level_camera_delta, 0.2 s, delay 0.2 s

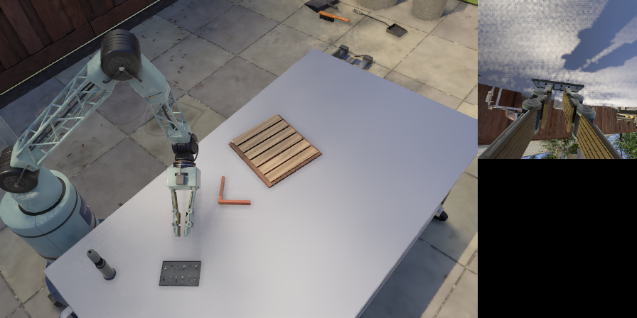R -357 1346 745, -5 44 -90, 100 0 -6, 22. Base. Camera 1404, -8 78 62, 99 10 0

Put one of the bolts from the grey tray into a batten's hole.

R501502499497498501500 B500500500
